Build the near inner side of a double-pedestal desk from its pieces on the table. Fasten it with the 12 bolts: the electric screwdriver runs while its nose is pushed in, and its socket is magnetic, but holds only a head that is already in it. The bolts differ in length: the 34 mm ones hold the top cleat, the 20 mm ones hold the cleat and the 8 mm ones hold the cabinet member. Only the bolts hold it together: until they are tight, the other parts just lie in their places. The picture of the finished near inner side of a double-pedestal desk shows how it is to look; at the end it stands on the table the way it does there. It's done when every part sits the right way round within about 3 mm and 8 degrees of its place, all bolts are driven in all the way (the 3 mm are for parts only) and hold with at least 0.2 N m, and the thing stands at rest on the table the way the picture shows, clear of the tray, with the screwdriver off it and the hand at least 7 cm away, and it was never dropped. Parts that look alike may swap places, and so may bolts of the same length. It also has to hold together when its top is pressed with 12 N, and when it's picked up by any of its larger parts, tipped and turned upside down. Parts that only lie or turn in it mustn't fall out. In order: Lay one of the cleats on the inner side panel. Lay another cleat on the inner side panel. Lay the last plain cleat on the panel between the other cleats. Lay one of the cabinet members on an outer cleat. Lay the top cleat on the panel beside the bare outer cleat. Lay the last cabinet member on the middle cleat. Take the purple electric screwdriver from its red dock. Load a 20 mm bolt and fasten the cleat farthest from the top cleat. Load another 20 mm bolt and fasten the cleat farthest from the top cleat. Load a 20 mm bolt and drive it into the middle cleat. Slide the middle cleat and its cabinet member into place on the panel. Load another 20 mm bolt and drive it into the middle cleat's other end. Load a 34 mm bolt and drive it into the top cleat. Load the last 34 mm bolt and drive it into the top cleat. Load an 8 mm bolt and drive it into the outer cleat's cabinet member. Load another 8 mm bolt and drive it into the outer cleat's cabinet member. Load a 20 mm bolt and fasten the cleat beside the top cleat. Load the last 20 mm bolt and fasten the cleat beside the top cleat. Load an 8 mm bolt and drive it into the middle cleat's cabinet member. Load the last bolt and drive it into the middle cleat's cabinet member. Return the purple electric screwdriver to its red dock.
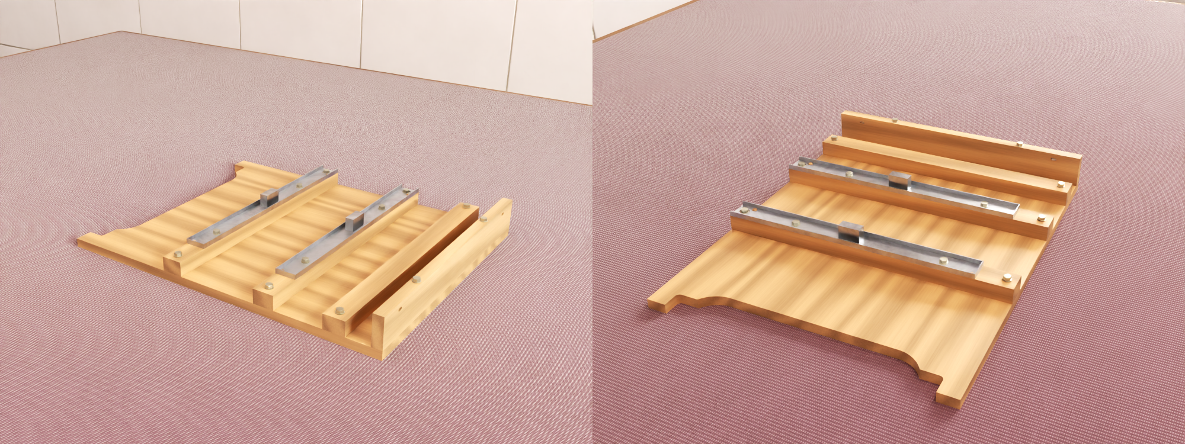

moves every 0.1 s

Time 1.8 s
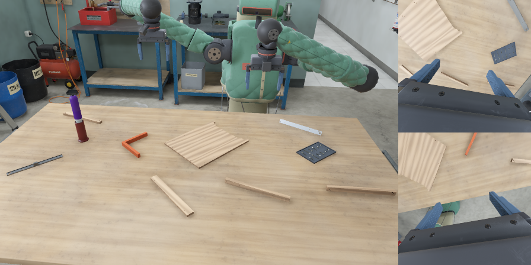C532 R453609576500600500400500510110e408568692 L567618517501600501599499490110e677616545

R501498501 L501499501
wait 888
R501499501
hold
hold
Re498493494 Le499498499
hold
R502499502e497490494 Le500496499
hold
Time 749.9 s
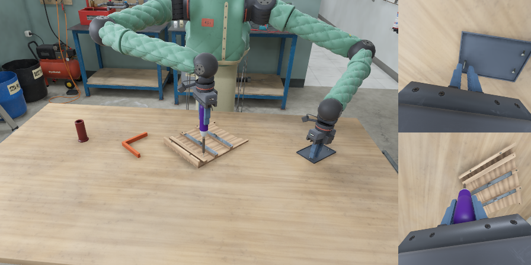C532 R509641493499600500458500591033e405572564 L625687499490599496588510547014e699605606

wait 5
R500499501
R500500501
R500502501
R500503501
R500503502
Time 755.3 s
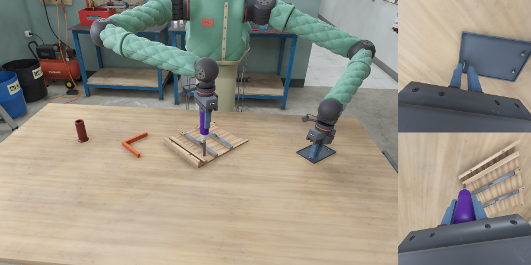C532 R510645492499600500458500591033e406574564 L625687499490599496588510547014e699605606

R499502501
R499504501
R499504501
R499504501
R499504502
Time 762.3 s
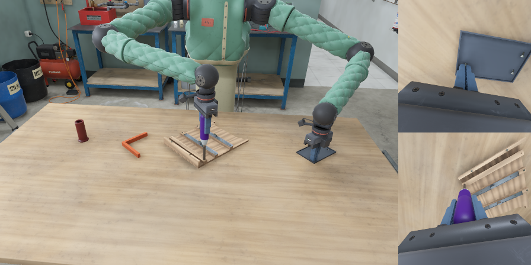C532 R510651492499600500458499591033e407580564 L626690499501600501587499549002e696606601

hold
hold
hold
hold
hold
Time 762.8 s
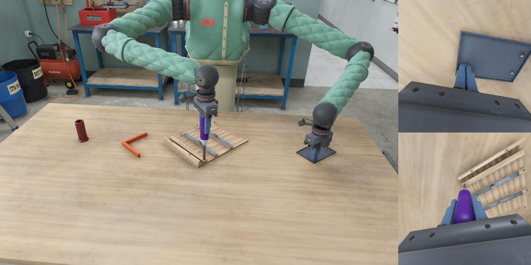C532 R510651492499600500458499591033e407580564 L626690499501600501587499549002e696606601

hold
hold
hold
hold
hold
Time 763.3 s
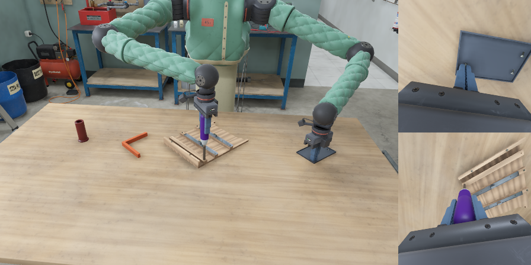C532 R510651492499600500458499591033e407580564 L626690499501600501587499549002e696606601

hold
hold
hold
hold
hold
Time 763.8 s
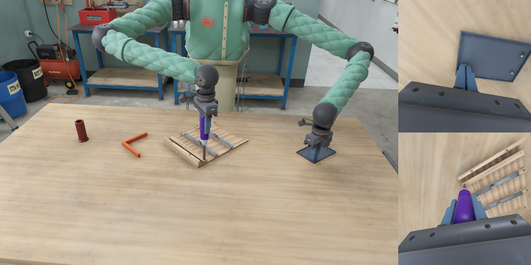C532 R510651492499600500458499591033e407580564 L626690499501600501587499549002e696606601

hold
hold
hold
hold
hold
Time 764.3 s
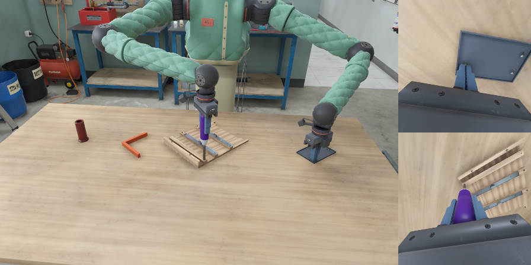C532 R510651492499600500458499591033e407580564 L626690499501600501587499549002e696606601

hold
hold
hold
hold
hold
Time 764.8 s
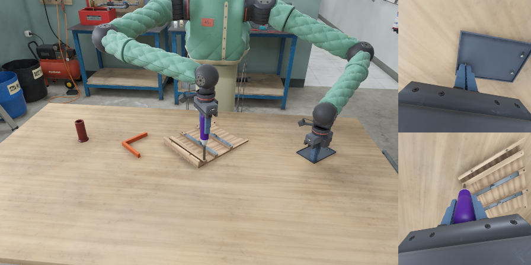C532 R510651492499600500458499591033e407580564 L626690499501600501587499549002e696606601

hold
hold
hold
hold
hold
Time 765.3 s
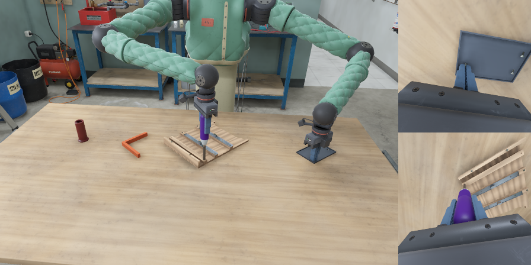C532 R510651492499600500458499591033e407580564 L626690499501600501587499549002e696606601

hold
hold
hold
hold
hold
